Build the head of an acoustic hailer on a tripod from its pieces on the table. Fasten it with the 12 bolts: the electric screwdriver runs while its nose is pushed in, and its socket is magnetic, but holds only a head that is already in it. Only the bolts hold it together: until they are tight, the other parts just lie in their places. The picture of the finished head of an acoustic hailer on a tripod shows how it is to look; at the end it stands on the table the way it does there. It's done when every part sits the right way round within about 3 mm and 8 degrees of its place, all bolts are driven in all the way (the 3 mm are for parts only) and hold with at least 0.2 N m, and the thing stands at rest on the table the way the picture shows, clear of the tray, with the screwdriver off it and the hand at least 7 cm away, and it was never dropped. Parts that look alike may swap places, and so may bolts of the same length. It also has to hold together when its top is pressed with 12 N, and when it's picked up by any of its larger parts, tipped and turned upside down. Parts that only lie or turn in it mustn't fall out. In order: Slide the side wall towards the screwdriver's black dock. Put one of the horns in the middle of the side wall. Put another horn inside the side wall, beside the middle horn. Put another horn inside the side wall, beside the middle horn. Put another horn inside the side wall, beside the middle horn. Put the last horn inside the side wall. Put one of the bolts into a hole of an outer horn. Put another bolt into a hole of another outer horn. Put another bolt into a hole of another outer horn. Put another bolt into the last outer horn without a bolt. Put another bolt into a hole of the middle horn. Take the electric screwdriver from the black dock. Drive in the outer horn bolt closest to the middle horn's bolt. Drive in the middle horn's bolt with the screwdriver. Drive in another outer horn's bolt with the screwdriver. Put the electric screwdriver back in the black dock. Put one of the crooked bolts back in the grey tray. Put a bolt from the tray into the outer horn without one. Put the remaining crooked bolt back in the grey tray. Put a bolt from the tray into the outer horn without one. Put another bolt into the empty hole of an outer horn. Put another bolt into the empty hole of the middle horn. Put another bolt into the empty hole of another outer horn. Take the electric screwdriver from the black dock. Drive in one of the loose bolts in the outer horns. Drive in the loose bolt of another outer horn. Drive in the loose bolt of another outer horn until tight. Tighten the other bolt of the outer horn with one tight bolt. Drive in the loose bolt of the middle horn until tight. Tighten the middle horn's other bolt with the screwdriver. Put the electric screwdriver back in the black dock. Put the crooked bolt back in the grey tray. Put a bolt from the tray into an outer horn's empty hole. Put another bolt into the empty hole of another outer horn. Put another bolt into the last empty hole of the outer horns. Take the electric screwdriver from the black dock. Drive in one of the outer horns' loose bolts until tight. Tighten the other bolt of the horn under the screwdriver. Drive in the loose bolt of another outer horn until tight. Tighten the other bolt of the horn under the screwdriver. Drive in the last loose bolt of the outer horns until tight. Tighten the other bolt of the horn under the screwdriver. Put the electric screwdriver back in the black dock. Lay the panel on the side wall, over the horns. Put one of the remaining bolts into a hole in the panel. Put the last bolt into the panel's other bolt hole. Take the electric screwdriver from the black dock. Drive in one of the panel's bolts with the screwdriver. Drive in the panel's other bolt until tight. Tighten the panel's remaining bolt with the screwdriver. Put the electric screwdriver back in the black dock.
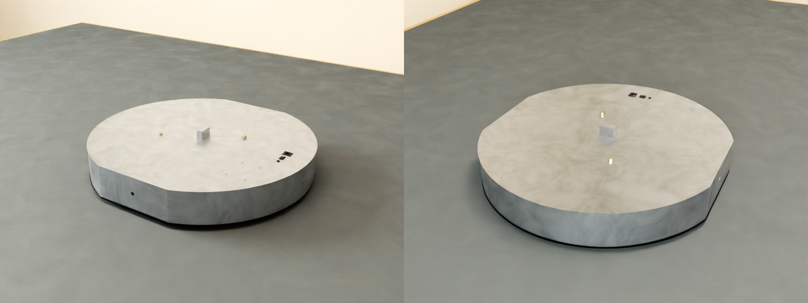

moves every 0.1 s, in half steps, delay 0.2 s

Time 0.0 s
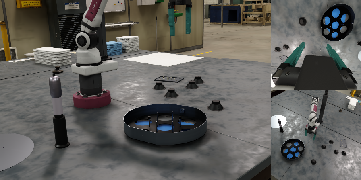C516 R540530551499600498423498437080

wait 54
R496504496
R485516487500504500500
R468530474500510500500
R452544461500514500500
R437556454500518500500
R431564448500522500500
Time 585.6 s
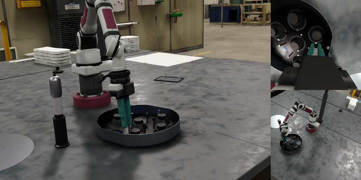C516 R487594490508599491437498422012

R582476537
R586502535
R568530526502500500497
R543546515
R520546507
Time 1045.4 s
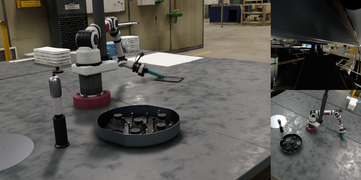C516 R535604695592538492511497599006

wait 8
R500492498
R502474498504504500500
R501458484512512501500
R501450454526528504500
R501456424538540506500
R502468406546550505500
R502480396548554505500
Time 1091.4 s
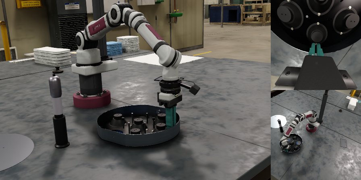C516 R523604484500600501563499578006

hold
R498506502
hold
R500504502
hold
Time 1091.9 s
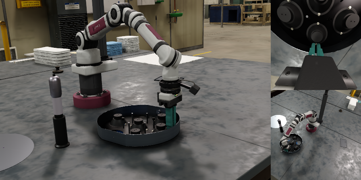C516 R523604484500600501563499578006

hold
hold
R500506502
hold
R500504502
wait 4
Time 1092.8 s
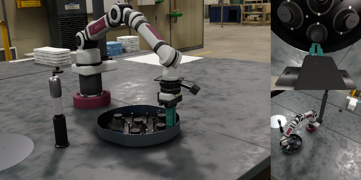C516 R523604484500600501563499578006

hold
hold
hold
R498502502
R498500500
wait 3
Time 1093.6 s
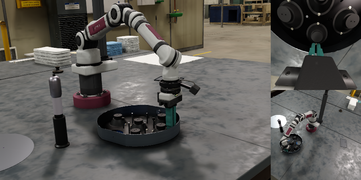C516 R523604484500600501563499578006

hold
hold
hold
R500500500500500500504
hold
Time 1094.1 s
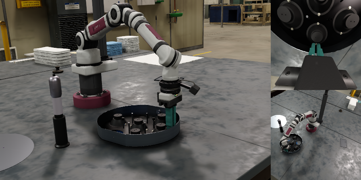C516 R523604484500600502563499578006

hold
hold
hold
hold
hold
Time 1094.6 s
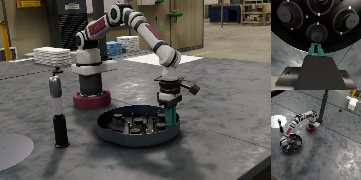C516 R523604484500600502563499578010

hold
hold
hold
hold
hold
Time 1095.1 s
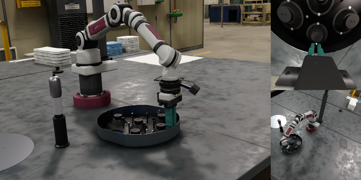C516 R523604484500600502563499578010

hold
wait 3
R498498500
R496484502
R496468502
R496464502
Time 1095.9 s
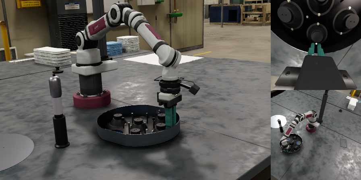C516 R523603485500600501563499578010

R496470504
R496484504
hold
hold
R500500500
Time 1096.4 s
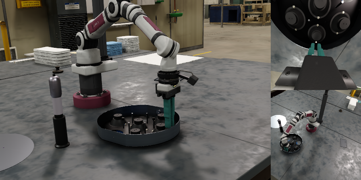C516 R522597485500600501563499578010

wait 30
R500504500500500500504
R504516498
R506524498
R504526500
R502520502
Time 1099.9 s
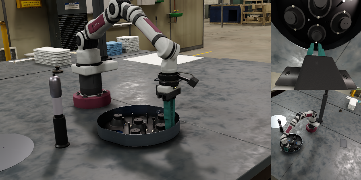C516 R522600485500600502563499578014

hold
R502502500500500500500
R502500500500500500503
hold
hold
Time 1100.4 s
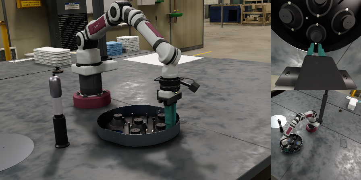C516 R523603485500600502563499578014

R500500498500500500495
hold
hold
hold
hold
hold
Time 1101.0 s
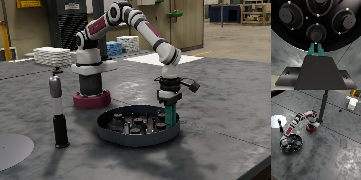C516 R523603485500600502563499578012

R500506500
R500512498
R500512498
hold
R500502500
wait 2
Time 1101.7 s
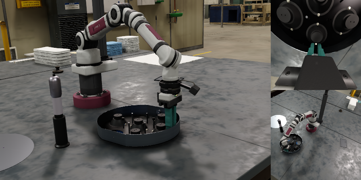C516 R523605485500600502563499578012

R500500500500500500496
hold
hold
R500500500500500500497
hold
hold
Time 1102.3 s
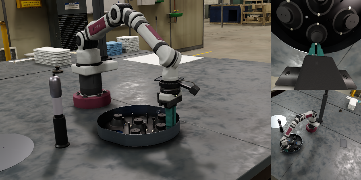C516 R523605485500600502563499578006

hold
hold
hold
hold
hold
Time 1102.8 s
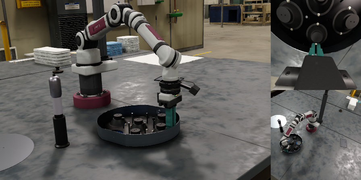C516 R523605485500600502563499578006

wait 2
R498494502
R496488504
hold
R498496502
hold
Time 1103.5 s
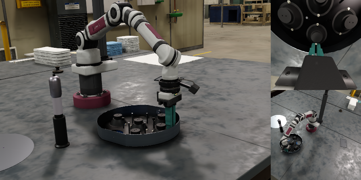C516 R522603485500600502563499578006

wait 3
R500498500
R500482500
R502460500
R502442508500494498500
R503436522502488498500
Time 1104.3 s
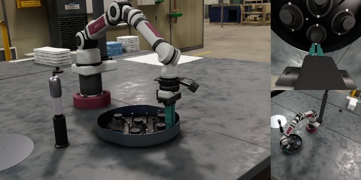C516 R522601485500600502563499578006

R507446556502480496500
R513462587504472492500
R516480607503464490500
R515494611503462490500
R513502615506462492500
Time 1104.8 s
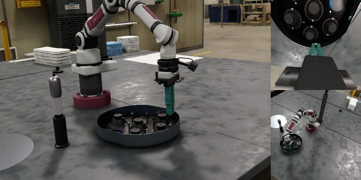C516 R525588498505600502549495587006

R513504617507460490500
R515504617507458490500
R515504617507456490500
R515506617509456489500
R513508617509456487500
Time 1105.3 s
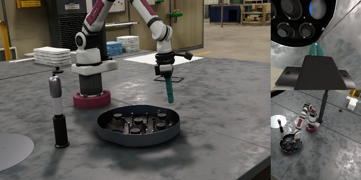C516 R529588528512599508515490598006

R513506619511456487500
R515504619511454487500
R513502617511454487500
R511504618513454487500
R509506618515452487500
